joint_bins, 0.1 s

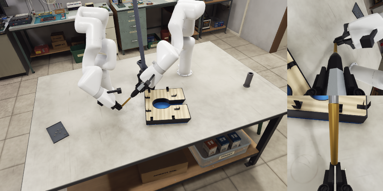R joints -44 -16 29 158 56 57 -137, 368 -296 103, 11 59 -80, 98 -18 0, 3. L joints 36 9 10 117 56 42 -29, 393 -146 226, -15 -68 -72, -52 -57 64, 30. Camera 1276 -384 923, -74 21 -64, 32 95 -6

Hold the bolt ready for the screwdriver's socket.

128 128 128 128 128 128 128 0 128 128 128 128 128 128 128 0
